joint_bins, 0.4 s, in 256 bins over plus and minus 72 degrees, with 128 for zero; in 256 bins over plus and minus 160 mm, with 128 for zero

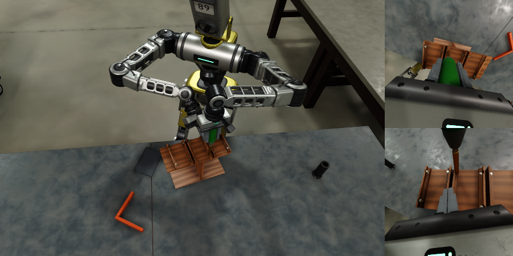R joints 89 19 -95 118 -130 54 55, 396 111 981, 40 61 -69, 84 -54 1, 0. L joints 111 35 -94 94 -75 98 101, 456 148 1081, 3 4 -100, 67 -75 -1, 33. Torso joints 401. Base. Camera 1042 269 1880, -59 -20 -78, -36 93 3

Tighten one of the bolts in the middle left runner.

128 128 128 128 128 128 128 12 128 128 128 128 128 128 128 0 128 128 128 128
